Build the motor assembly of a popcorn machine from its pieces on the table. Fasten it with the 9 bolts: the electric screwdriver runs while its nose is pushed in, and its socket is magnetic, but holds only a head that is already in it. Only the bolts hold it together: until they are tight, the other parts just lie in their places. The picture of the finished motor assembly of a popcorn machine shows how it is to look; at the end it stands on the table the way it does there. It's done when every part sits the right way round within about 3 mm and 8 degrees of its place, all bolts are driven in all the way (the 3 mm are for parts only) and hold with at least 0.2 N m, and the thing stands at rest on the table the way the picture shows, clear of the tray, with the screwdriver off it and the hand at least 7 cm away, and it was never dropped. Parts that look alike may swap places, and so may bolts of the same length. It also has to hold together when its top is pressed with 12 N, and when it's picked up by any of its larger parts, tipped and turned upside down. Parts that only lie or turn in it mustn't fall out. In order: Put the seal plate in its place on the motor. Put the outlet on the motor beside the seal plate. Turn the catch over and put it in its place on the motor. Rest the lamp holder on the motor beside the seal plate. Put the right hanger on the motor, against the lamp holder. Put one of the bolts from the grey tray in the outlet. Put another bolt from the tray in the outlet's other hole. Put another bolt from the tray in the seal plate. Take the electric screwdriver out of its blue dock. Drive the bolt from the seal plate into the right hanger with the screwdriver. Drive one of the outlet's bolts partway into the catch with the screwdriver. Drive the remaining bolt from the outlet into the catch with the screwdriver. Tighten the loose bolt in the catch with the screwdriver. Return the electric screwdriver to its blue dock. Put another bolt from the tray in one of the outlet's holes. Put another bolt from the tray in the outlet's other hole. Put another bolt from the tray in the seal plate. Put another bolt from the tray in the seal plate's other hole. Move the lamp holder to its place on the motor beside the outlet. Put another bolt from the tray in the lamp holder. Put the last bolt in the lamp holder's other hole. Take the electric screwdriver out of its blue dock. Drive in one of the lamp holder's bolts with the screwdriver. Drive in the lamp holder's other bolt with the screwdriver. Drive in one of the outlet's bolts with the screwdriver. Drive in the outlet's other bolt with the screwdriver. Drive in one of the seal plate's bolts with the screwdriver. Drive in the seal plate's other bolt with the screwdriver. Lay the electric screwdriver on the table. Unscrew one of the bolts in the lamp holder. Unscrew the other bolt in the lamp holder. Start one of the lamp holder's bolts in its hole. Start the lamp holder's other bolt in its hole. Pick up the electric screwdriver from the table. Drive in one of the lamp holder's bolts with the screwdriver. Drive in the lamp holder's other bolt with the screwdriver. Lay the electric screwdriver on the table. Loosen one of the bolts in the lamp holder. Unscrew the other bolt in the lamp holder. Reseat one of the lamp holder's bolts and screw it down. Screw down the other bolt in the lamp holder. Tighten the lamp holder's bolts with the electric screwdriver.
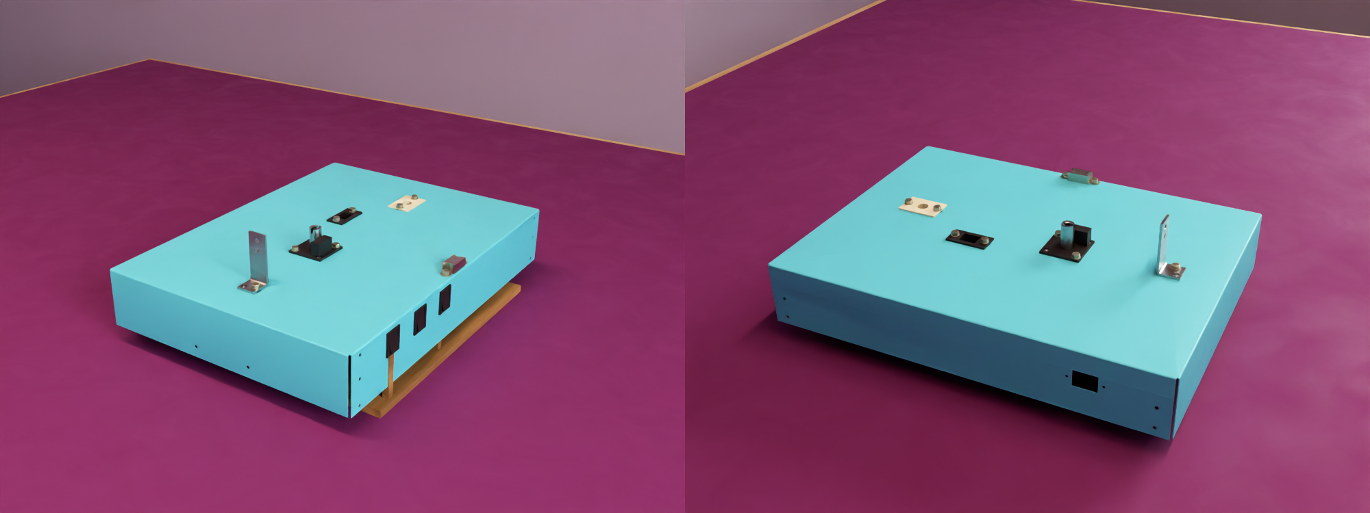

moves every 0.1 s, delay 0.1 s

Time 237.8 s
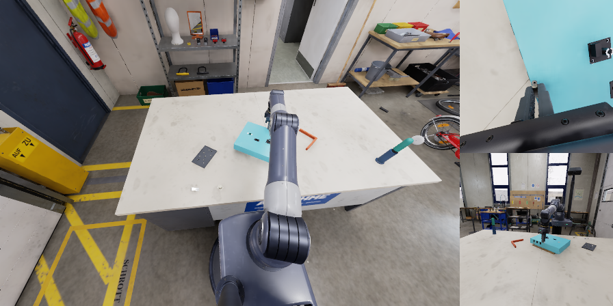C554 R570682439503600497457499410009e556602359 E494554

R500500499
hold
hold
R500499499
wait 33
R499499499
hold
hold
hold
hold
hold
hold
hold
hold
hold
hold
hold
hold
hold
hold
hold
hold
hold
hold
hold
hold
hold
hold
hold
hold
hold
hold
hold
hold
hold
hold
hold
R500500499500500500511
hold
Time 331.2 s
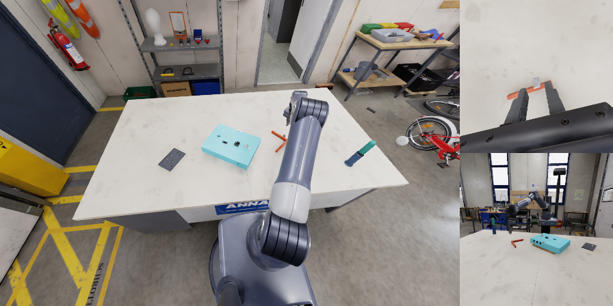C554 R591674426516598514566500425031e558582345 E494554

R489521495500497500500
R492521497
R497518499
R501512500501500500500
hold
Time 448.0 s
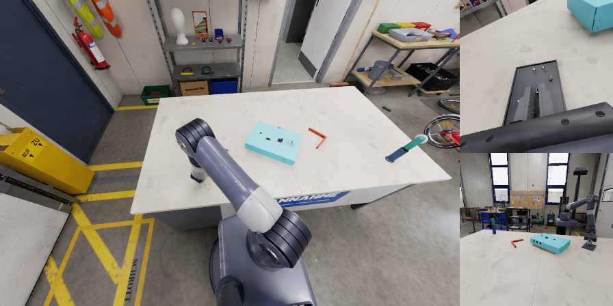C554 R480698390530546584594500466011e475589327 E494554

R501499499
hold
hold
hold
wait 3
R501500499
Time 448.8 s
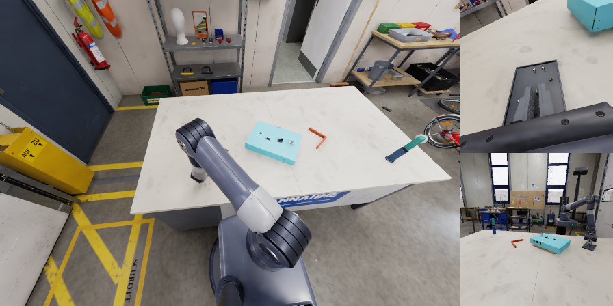C554 R480698389530546584594500466011e475588327 E494554

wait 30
R501500500
R501499501
hold
R501499501
hold
R501500500
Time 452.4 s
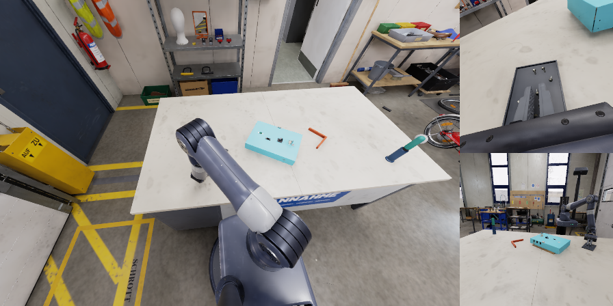C554 R480698390530546584594500466011e475588328 E494554

hold
hold
hold
hold
hold
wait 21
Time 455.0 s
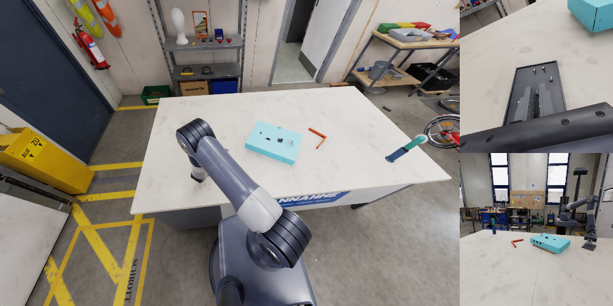C554 R480698390530546584594500466011e475589328 E494554

hold
hold
hold
R500500500500500500497
hold
R501500499500500500497
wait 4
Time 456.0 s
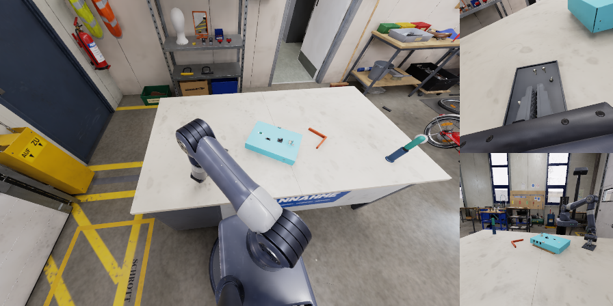C554 R480698390530546584594500466006e475589327 E494554

hold
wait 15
R502492500500501501500
R503481500500502502500
R508470501501507505500
R516464501502513509500
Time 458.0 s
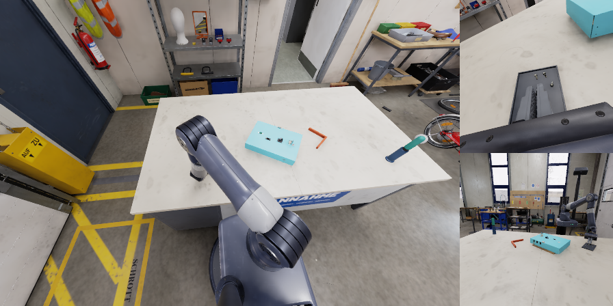C554 R481693390531546583593502464006e476585327 E494554

R522465502504517512500
R526469504505521515500
R527476504505522515500
R528480504505522515500
R528484503505522516500
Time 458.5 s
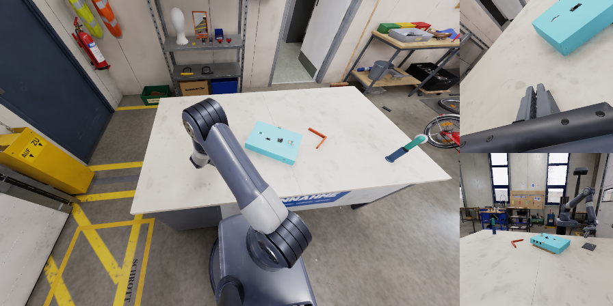C554 R495676392549551571567530433006e487568325 E494554

R529486502505522516500
R527490503505521515500
R525492505505521515500
R525493505505522516500
R525495504505522516500
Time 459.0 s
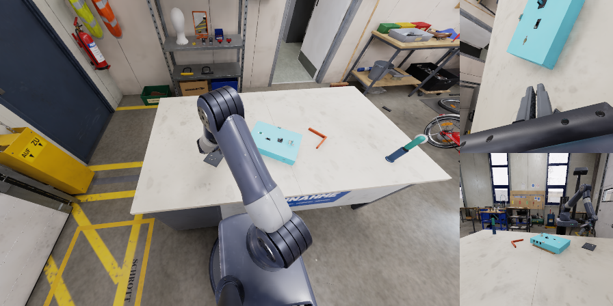C554 R509671394558561554523552417006e497561327 E494554

R525496503505522515500
R525497504505522515500
R525497503505521516500
R525497502505521516500
R525497503505521515500
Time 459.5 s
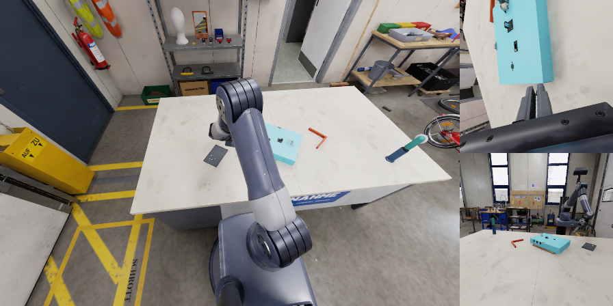C554 R523669396556574536471559424006e509557329 E494554

R525499504505521515500
R524500504505521516500
R524500504505522516500
R525500504505522516500
R525499505505521516500
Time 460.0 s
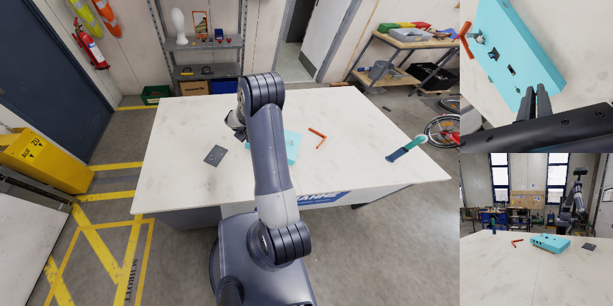C554 R534670399546586524432551448006e519555331 E494554

R524500506505521516500
R525501505505522516500
R526502505505522516500
R526502504505521515500
R528504506505521515500
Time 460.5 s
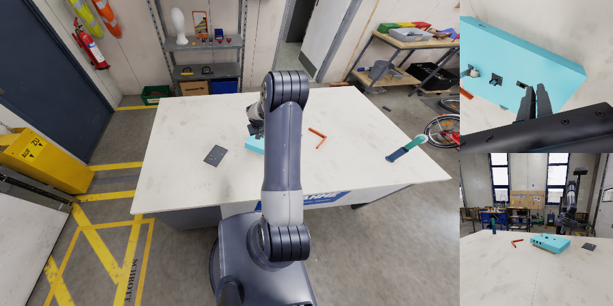C554 R549671402525595517404526491006e535554332 E494554

R529505508505521515500
R528506509505520515500
R525508508504517513500
R518509507503512509500
R510511505502507505500
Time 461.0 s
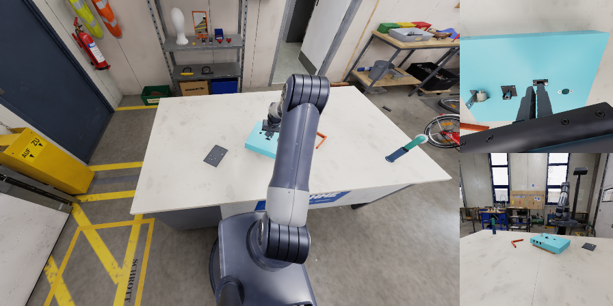C554 R563675407506598519403501525006e548559335 E494554

R504507503501503502500
R501503500
hold
hold
hold
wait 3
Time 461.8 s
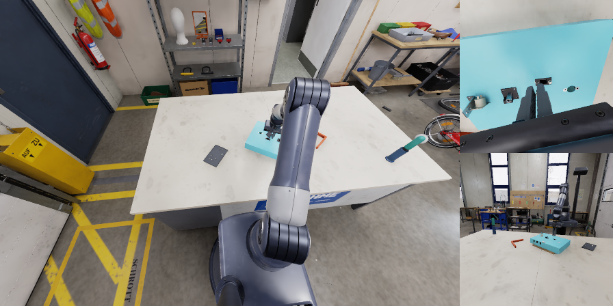C554 R564677408505598520404499528006e549561336 E494554

hold
hold
hold
hold
R500499499
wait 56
R500500499
R499502499
R498504499
R499505499
R500505500
R500505500
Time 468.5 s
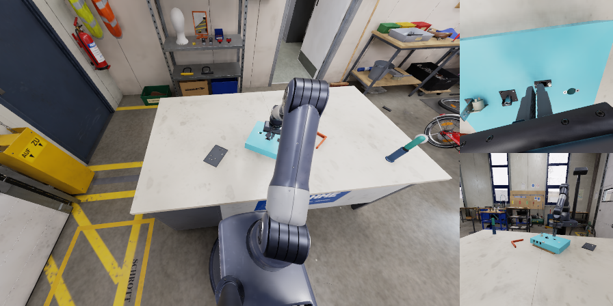C554 R563679408505598520404499528006e549562337 E494554

R500504500
R501503499
R501502499
R500502499
R500501499
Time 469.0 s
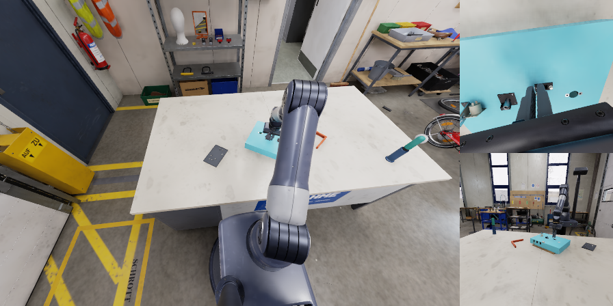C554 R563682408505598520404499528006e549564338 E494554

hold
hold
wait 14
R500500499
R500502499
R500502499
